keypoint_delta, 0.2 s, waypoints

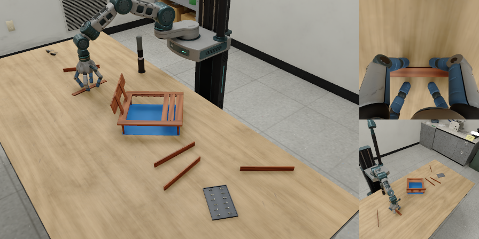R -514 967 1595, 0 100 0, -100 0 -2, 67, tips 0 -43 158, 43 0 157, 0 43 157, -43 0 157. Base. Camera 1746, 0 61 79, 100 0 0

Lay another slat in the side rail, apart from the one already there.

R500505500496500500505500500t500503500i498500500m500497500r502500500 B501500500
